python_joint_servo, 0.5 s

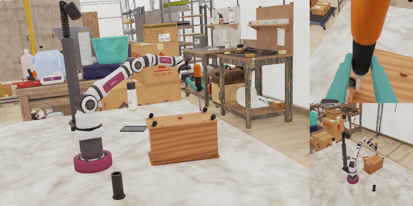R joints -23 58 43 -105 126 -115, 528 3 293, 9 -90 -43, -100 -9 -2, 29. Camera -60 -1504 608, 23 95 -22, 96 -25 -8
arm.servo_j([-0.409, 1.017, 0.742, -1.827, 2.196, -2.012])
arm.gripper.move(0.029)

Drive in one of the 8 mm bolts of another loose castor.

arm.servo_j([-0.406, 1.035, 0.706, -1.840, 2.208, -2.038])
arm.gripper.move(0.000)
